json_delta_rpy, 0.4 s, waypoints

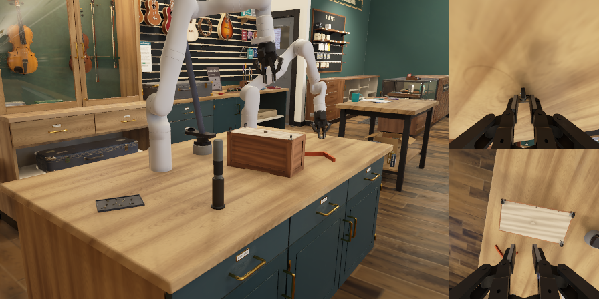R 399 -8 399, 13 2 -99, -95 -29 -13, 28. L 325 725 28, 30 -34 -89, 74 67 0, 19. Camera 1226 -1304 464, -62 75 -24, 77 64 1

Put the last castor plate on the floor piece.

{"right": {"position": {"x": 10.0, "y": 25.8, "z": -7.7}, "rotation": {"roll": -1.7, "pitch": 4.3, "yaw": -10.0}}, "left": {"position": {"x": -0.1, "y": 0.0, "z": -1.2}, "rotation": {"roll": 0.0, "pitch": 0.1, "yaw": 0.0}, "grip": 0.01}}
